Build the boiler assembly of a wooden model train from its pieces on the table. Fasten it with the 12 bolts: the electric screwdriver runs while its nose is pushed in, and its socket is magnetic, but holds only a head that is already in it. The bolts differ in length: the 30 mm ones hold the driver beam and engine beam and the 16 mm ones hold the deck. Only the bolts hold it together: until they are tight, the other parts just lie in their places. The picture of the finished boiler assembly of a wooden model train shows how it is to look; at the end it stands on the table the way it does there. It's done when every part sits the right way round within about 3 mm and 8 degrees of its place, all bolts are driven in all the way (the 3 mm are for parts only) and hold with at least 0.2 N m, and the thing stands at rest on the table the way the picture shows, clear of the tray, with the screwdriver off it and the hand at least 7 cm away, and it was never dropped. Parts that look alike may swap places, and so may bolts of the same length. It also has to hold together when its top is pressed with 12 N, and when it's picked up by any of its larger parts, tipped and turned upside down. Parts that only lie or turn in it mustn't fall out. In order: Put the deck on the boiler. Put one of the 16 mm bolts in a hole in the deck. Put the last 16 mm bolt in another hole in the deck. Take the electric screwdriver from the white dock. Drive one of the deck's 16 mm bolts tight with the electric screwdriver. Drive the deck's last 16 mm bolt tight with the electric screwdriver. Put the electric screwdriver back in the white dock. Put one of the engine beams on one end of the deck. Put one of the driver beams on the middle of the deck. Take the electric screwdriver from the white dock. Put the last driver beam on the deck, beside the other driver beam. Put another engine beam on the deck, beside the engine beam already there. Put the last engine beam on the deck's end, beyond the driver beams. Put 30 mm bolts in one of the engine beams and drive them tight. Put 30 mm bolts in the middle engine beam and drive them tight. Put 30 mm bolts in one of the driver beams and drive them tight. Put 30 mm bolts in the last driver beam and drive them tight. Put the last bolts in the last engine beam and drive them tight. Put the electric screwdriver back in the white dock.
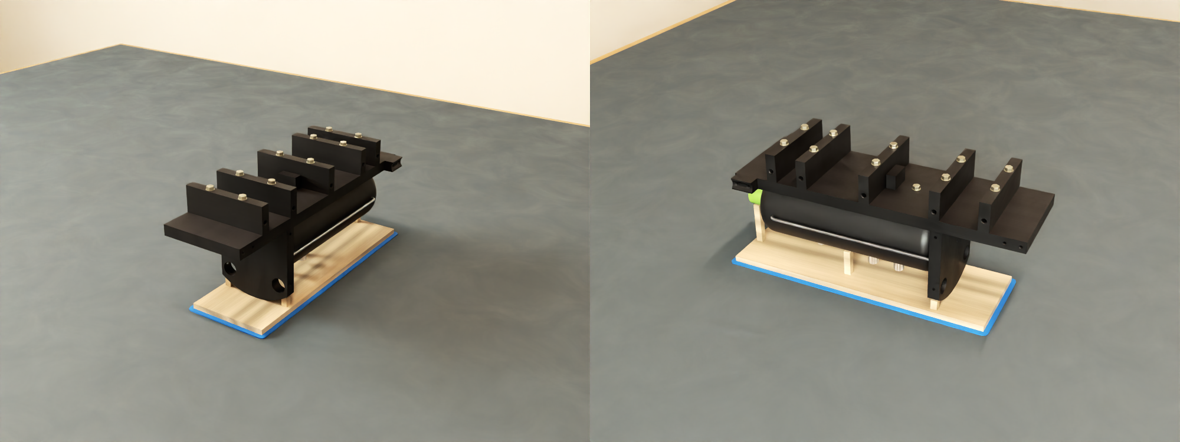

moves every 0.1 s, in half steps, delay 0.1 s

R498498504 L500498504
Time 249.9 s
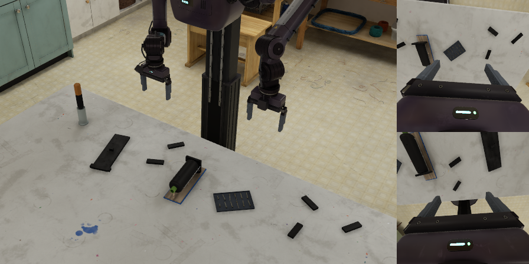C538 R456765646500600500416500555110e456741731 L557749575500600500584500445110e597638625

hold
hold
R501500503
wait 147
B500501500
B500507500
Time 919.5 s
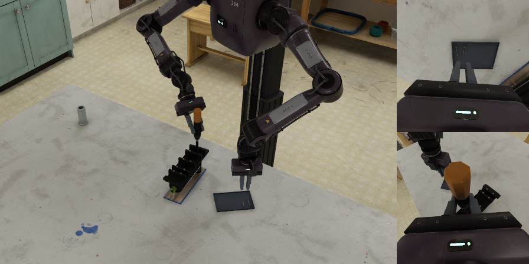C538 R500781605531564429409500459028e445726722 L544819568500600500400500495012e607709578

R499512506
R499512506
hold
R499510506
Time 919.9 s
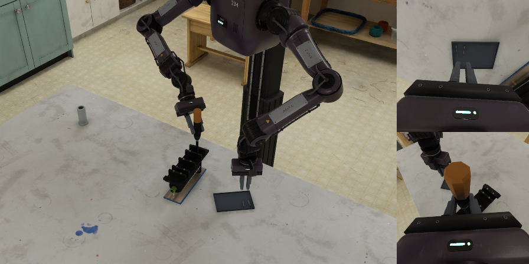C538 R500782605531563429409500459028e445726722 L544819568500600500400500495012e607709578

hold
hold
R499510506
hold
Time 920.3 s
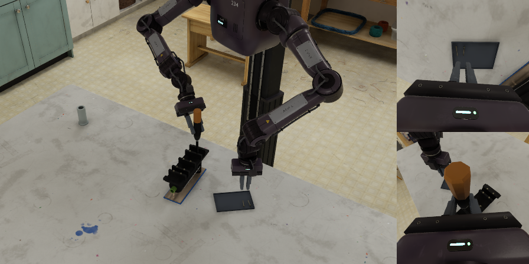C538 R499782605531563429409500459028e445726722 L544819568500600500400500495012e607709578

hold
R499510506
hold
hold
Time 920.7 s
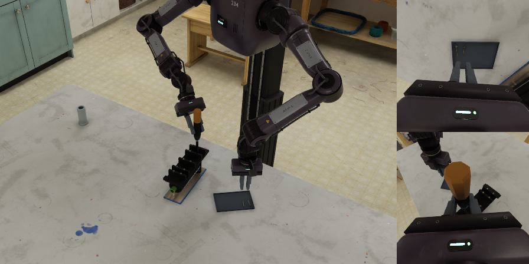C538 R499782605531563429409500459028e445726722 L544819568500600500400500495012e607709578

R499510506
hold
hold
R499510506
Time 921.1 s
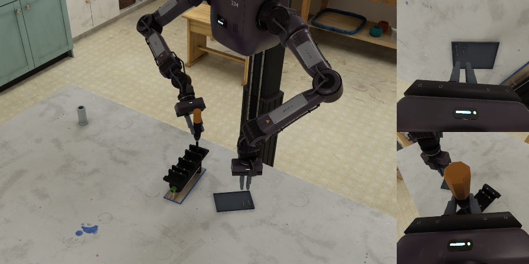C538 R499782605531563429409500459028e445726722 L544819568500600500400500495012e607709578

hold
R499510506
R499512506
hold
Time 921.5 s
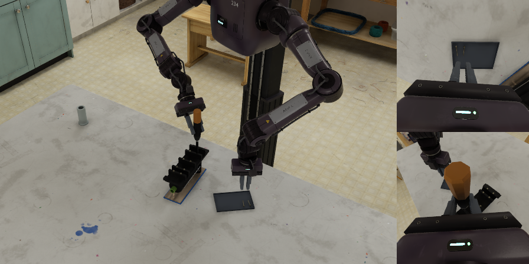C538 R499782605531563429409500459028e445726723 L544819568500600500400500495012e607709578

hold
hold
hold
hold
